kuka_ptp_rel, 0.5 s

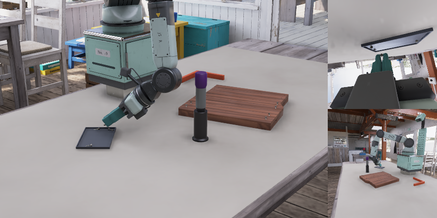R joints 29 67 0 100 -53 60 -13, 251 -347 47, -68 -42 -60, 53 -85 0, 6. Camera 1287 -1265 583, -62 70 -34, 75 66 -1

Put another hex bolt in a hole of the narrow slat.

PTP_REL {A1 0.02, A2 -1.80, A3 0.03, A4 1.15, A5 0.26, A6 0.41, A7 -0.58}
GRIP(0.0)
